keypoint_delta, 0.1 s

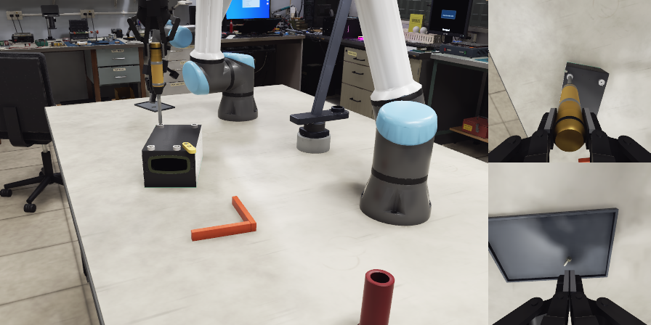R -355 424 1788, -19 97 -17, 65 -1 -76, 0. L -227 162 1222, 0 100 0, 98 0 19, 30. Camera 471, 0 36 93, 100 -1 0

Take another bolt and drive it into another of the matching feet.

R500500500 L502500500471500494529500506
